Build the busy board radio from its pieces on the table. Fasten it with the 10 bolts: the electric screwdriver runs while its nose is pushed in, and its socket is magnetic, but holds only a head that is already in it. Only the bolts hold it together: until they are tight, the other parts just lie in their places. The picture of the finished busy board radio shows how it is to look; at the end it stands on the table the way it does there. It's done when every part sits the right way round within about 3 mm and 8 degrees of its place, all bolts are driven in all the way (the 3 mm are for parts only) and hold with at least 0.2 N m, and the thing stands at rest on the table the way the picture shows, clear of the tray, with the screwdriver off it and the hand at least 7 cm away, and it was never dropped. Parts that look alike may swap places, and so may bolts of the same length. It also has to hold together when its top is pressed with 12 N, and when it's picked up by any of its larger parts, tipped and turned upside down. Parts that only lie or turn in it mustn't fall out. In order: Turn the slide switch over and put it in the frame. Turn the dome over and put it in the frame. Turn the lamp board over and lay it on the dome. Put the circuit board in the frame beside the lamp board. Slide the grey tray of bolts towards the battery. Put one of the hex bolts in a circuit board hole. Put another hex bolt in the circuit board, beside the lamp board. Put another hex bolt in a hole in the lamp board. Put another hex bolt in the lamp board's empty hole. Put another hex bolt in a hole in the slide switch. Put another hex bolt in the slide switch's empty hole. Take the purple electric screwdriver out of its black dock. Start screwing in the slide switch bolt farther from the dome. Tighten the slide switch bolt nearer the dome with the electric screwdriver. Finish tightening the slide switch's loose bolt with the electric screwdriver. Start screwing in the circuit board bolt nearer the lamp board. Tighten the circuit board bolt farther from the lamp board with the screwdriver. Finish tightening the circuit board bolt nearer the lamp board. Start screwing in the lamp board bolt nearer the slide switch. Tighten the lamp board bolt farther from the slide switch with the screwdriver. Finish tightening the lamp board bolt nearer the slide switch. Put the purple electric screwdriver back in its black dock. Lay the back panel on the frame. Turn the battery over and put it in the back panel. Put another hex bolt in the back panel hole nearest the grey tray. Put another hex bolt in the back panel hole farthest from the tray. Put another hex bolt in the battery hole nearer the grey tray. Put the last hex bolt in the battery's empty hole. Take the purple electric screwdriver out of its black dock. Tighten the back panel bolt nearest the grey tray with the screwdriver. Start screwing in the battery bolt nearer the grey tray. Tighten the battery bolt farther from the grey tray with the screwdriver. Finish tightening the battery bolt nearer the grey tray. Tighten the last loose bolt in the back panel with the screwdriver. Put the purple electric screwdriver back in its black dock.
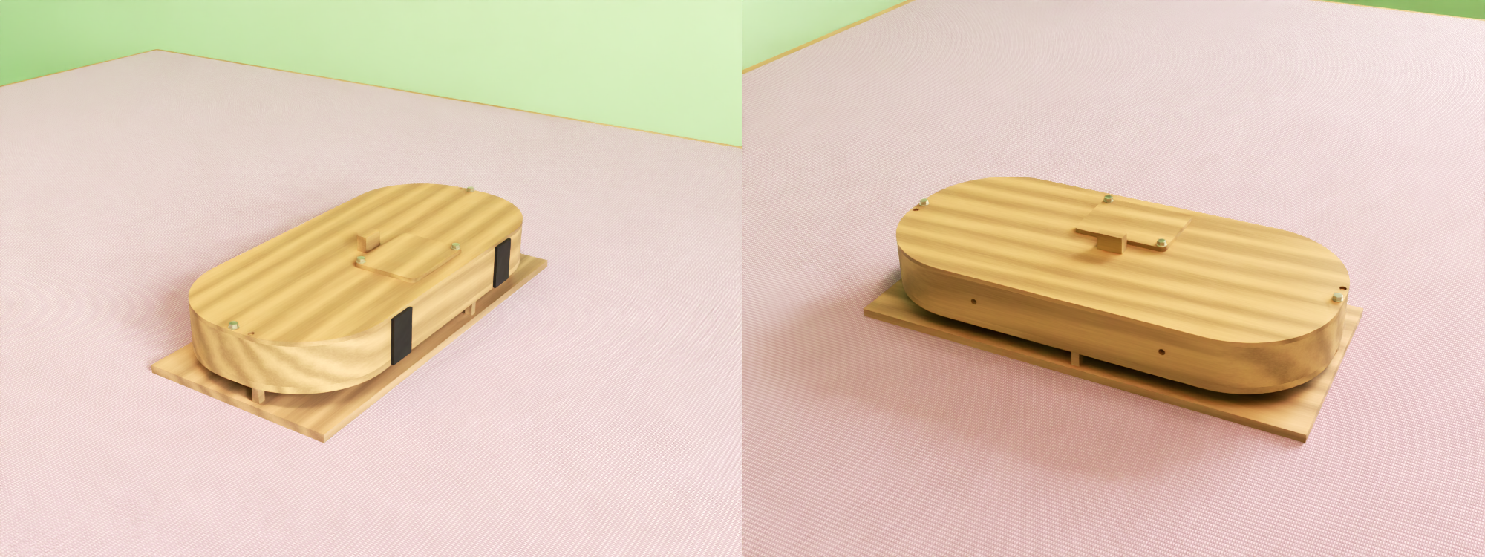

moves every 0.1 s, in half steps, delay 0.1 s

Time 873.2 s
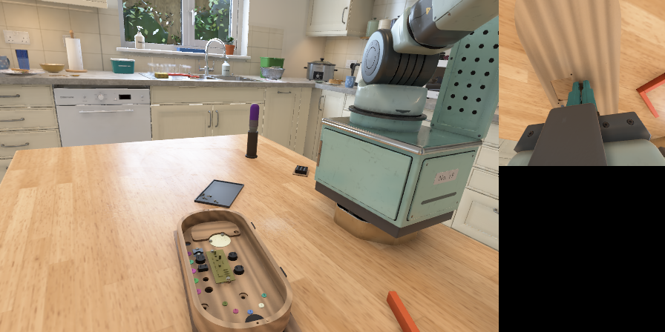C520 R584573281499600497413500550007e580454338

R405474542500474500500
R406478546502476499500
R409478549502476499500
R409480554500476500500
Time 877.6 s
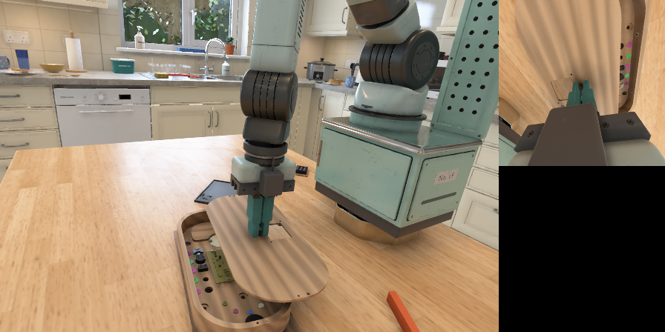C520 R508571363500600497405499468007e521434385

R488502496
R478504493503500501500
R471506489
R463508486
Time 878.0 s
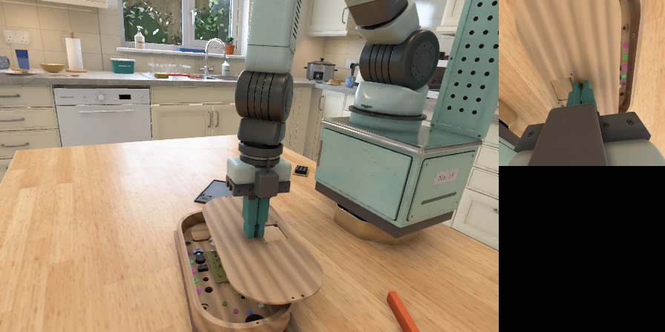C520 R506571362499600498405499468007e519435386

R460510484
R460510484
R468508488
R478506491498500501500
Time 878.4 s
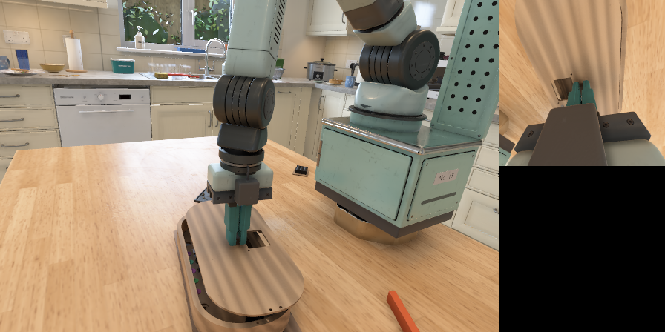C520 R497573359499600498405499468007e514440387

R487502494
hold
R497500499
hold
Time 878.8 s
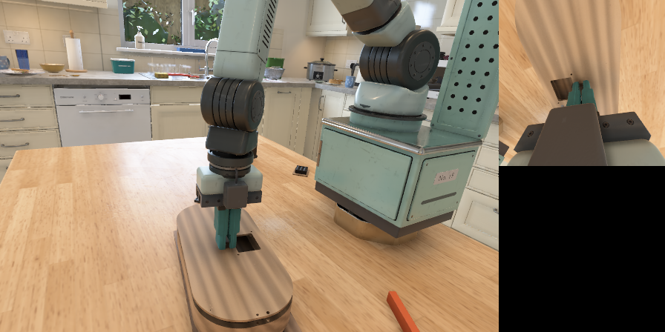C520 R495574358499600498405498468007e513441388

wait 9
R501500502
R501502502499500498500
R503504501
R503504501
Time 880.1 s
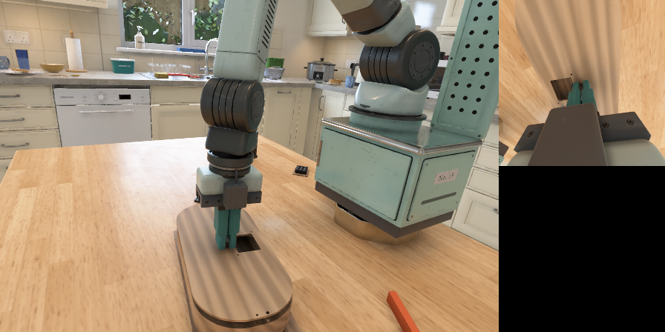C520 R495574358499600497405499468007e513441388

R503502501502500499500
hold
hold
R500500500
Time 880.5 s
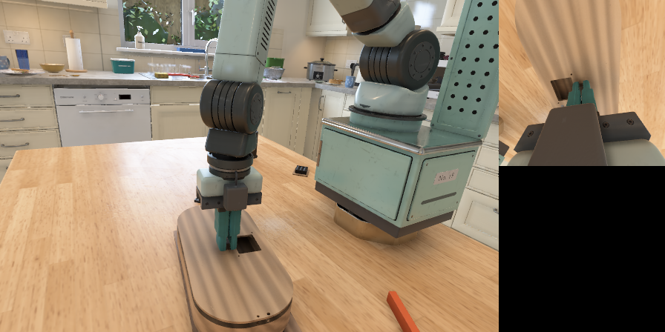C520 R495575358500600498405500468007e512441388

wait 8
R500502500
R499504498
R499506498
R499506498
hold
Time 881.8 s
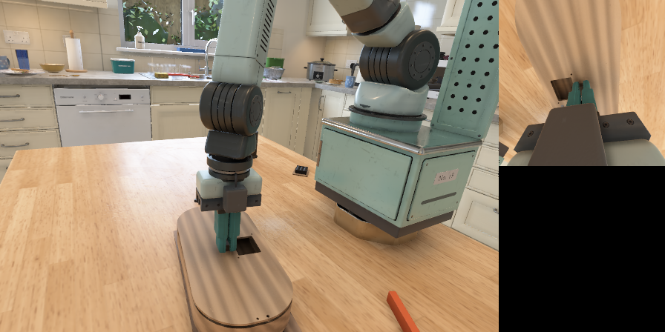C520 R495576358500600498405500468007e512442387

R500504500
R500504500
R500504500
R500504500
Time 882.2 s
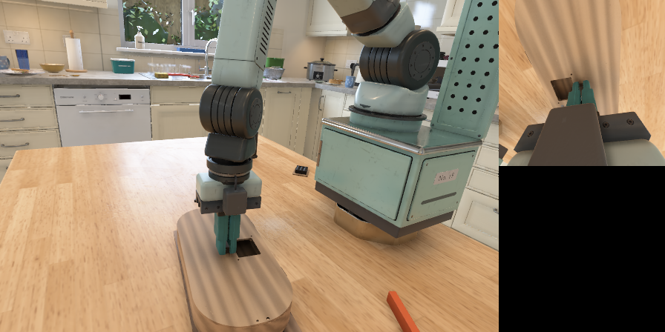C520 R495576358500600498405500468007e512443387

R500504500
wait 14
R500504500500500500511
R500502500
R500500500
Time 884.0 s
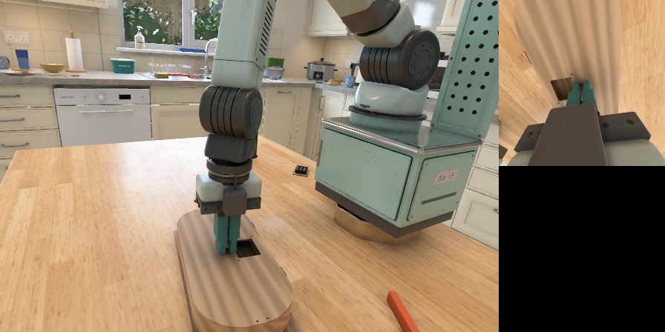C520 R495577358500600498405500468015e512443387

hold
hold
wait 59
R500492500
R498484501
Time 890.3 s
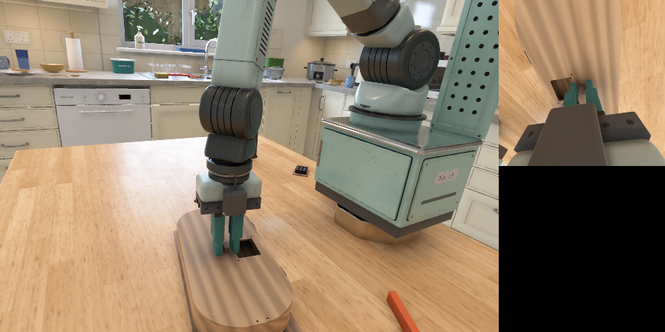C520 R495577358500600498405500468018e512443387

R498472505500502500500
R496462512500506500540
R491460529499512498540
R485466548499520498540
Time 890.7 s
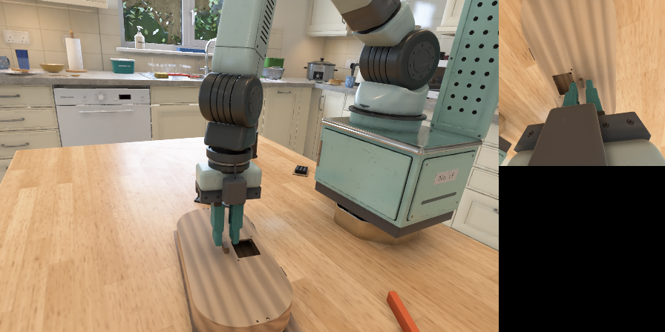C520 R494570359500600498404499471029e514437392

R482478574499528496540
R479488590499536496533
R479498603499540496500
R483504606499540496500
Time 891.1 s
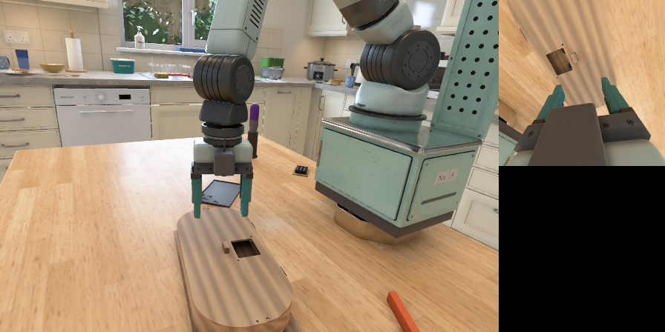C520 R491566373502600497401501489080e513434402

R488506608499542498500
R490506610499542498500
R497506610499542498500
R502504606497540499500
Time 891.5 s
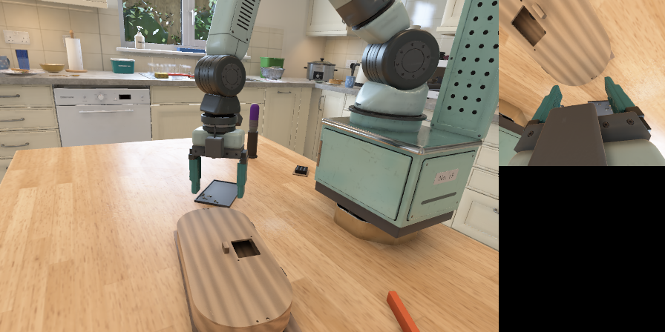C520 R488567395502600495402503519084e512433416

R509506607499542498500
R516508609499542498500
R523510606499542498500
R529510606500542500500
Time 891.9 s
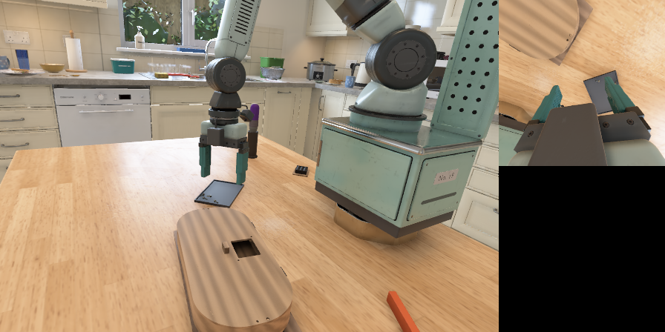C520 R490569417502600493412505546084e513433432

R536508606500542500500
R539506603502540499500
R546506605502540499500
R551506601502542499500
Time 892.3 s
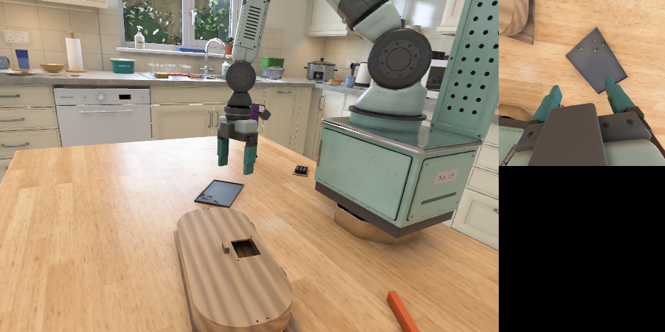C520 R497570439500600493429505571084e518433447

R558506598500544500500
R563508592501542497500
R569510588502542499500
R574512582502542499500
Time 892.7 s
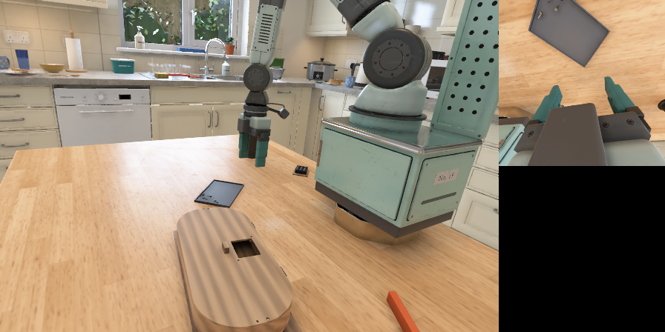C520 R508572459499600494454505588084e526433461

R576510575502544499500
R580510576503546497500
R583510566503544497500
R589512564503544497500
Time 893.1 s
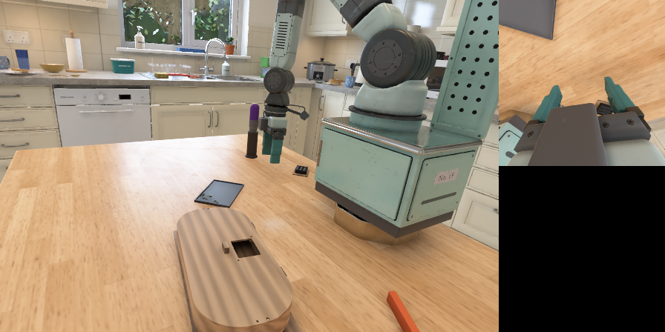C520 R524574475498600496483504599084e536434473

R590512557503544497500
R586514550503542497500
R575522539503538497500
R559528530503530497500
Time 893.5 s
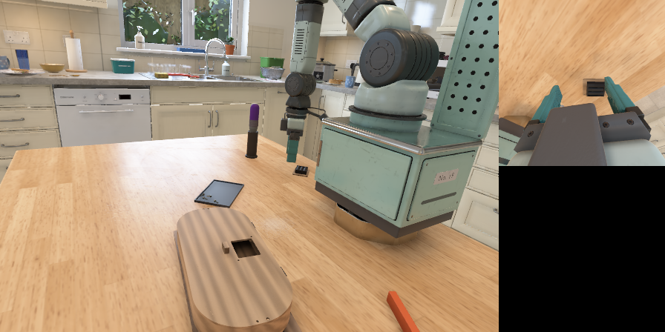C520 R545577488499600498519502598084e550438485

R538530518502518499500
R525530510502510499500
R510524505
R501516502
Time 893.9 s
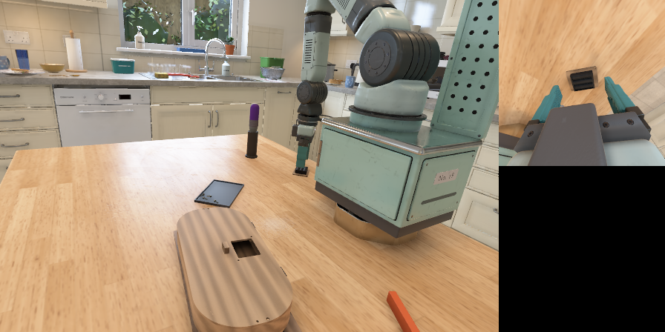C520 R552583492499600500530501595084e552442489

R498508501
hold
R500500500
hold
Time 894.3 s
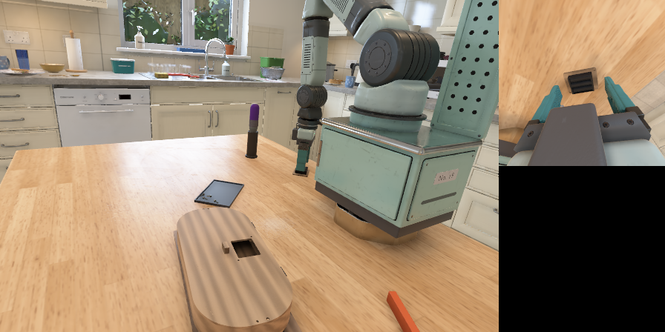C520 R552585492500600500531500595084e551444490

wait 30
R500502500
R500506500
R500510500
R500516500
R500520500
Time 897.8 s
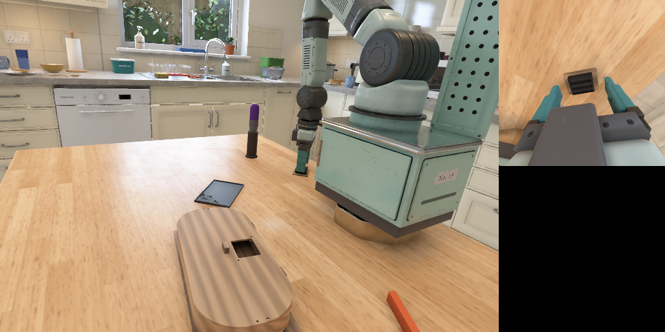C520 R552586492500600500530500595084e550445491

R500518500500498500500
R500512500
hold
hold
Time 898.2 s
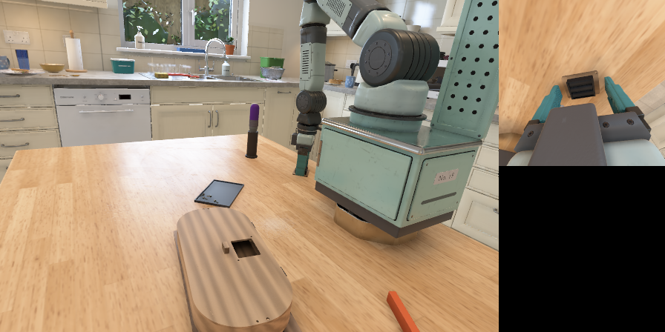C520 R552589492500600500530500595084e549449493

hold
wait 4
R498502501
R498506501
R497508499
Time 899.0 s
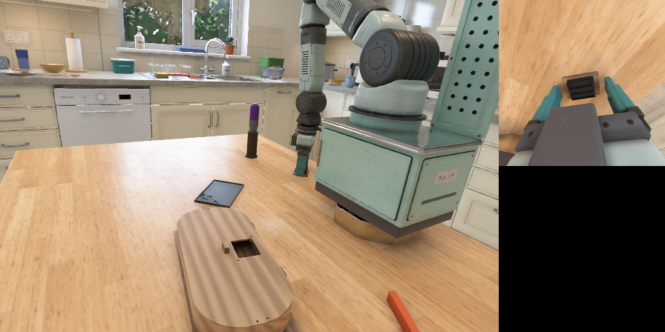C520 R552590492500600500530500595084e549449493

R499506498
R500504500
hold
R500504500500500500497
hold
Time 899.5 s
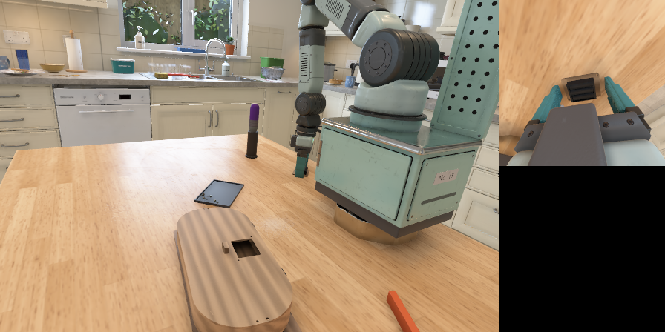C520 R552591492500600500530500595084e548450493

R500502500500500500497
R500502500500500500497
R500502500500500500497
R500502500500500500497
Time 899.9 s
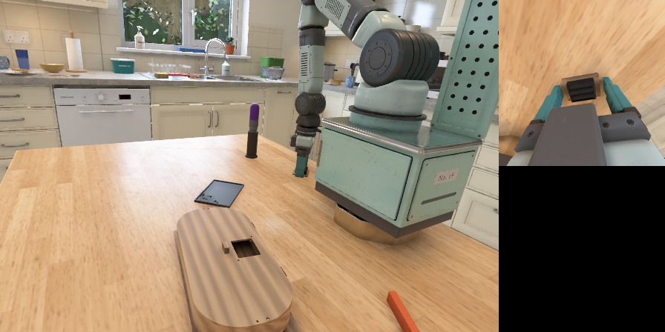C520 R552591492500600500530500595078e548450493

R500502500500500500497
R500502500500500500497
R500502500500500500497
R500500500500500500497
